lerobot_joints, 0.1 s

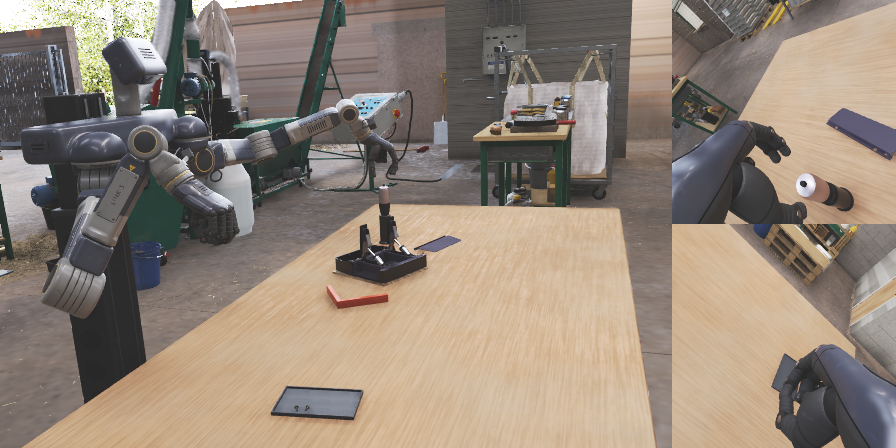R joints 71 65 -39 124 68 -114 25, 383 -320 256, 0 1 -100, 100 0 -1, 0, tips 16 44 106, 19 50 107, 6 43 71, -10 41 63, -21 39 58. L joints 67 90 -67 50 61 -73 23, 551 633 242, 0 0 -100, -74 -67 0, 56, tips 15 -12 124, 24 -82 125, 6 -82 125, -10 -40 67, -22 -39 59. Torso joints 500. Base. Camera 914 -1442 580, -24 94 -23, 97 23 -6
{"right_j1.pos": 71.5, "right_j2.pos": 64.8, "right_j3.pos": -39.0, "right_j4.pos": 123.6, "right_j5.pos": 67.6, "right_j6.pos": -113.5, "right_j7.pos": 24.8, "right_grip.pos": 0, "right_thumb_x.pos": 15.6, "right_thumb_y.pos": 43.8, "right_thumb_z.pos": 106.4, "right_index_x.pos": 19.4, "right_index_y.pos": 50.1, "right_index_z.pos": 107.5, "right_middle_x.pos": 6.5, "right_middle_y.pos": 43.1, "right_middle_z.pos": 71.3, "right_ring_x.pos": -9.9, "right_ring_y.pos": 40.6, "right_ring_z.pos": 63.4, "right_little_x.pos": -21.3, "right_little_y.pos": 39.0, "right_little_z.pos": 57.8, "left_j1.pos": 67.2, "left_j2.pos": 90.4, "left_j3.pos": -67.0, "left_j4.pos": 50.3, "left_j5.pos": 61.2, "left_j6.pos": -73.4, "left_j7.pos": 22.8, "left_grip.pos": 58, "left_thumb_x.pos": 15.0, "left_thumb_y.pos": -11.6, "left_thumb_z.pos": 124.4, "left_index_x.pos": 24.0, "left_index_y.pos": -82.2, "left_index_z.pos": 125.2, "left_middle_x.pos": 6.0, "left_middle_y.pos": -82.0, "left_middle_z.pos": 125.2, "left_ring_x.pos": -9.8, "left_ring_y.pos": -39.8, "left_ring_z.pos": 66.7, "left_little_x.pos": -21.6, "left_little_y.pos": -38.7, "left_little_z.pos": 59.2, "t1.pos": 499.6, "forward.pos": 0.0, "left.pos": 0.0, "turn_left.pos": 0.0}

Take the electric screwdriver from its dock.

{"right_j1.pos": 71.5, "right_j2.pos": 64.8, "right_j3.pos": -39.0, "right_j4.pos": 123.6, "right_j5.pos": 67.6, "right_j6.pos": -113.5, "right_j7.pos": 24.8, "right_grip.pos": 0, "right_thumb_x.pos": 17.8, "right_thumb_y.pos": 46.0, "right_thumb_z.pos": 105.3, "right_index_x.pos": 19.7, "right_index_y.pos": 48.2, "right_index_z.pos": 106.4, "right_middle_x.pos": 6.2, "right_middle_y.pos": 43.4, "right_middle_z.pos": 71.0, "right_ring_x.pos": -9.9, "right_ring_y.pos": 40.5, "right_ring_z.pos": 62.7, "right_little_x.pos": -21.2, "right_little_y.pos": 39.0, "right_little_z.pos": 57.9, "left_j1.pos": 67.4, "left_j2.pos": 89.5, "left_j3.pos": -67.3, "left_j4.pos": 50.7, "left_j5.pos": 60.7, "left_j6.pos": -72.7, "left_j7.pos": 23.0, "left_grip.pos": 58, "left_thumb_x.pos": 14.8, "left_thumb_y.pos": -11.7, "left_thumb_z.pos": 124.5, "left_index_x.pos": 24.0, "left_index_y.pos": -81.8, "left_index_z.pos": 125.2, "left_middle_x.pos": 6.0, "left_middle_y.pos": -82.2, "left_middle_z.pos": 125.2, "left_ring_x.pos": -9.8, "left_ring_y.pos": -39.8, "left_ring_z.pos": 66.5, "left_little_x.pos": -21.5, "left_little_y.pos": -38.7, "left_little_z.pos": 58.8, "t1.pos": 499.5, "forward.pos": 0.0, "left.pos": 0.0, "turn_left.pos": 0.0}
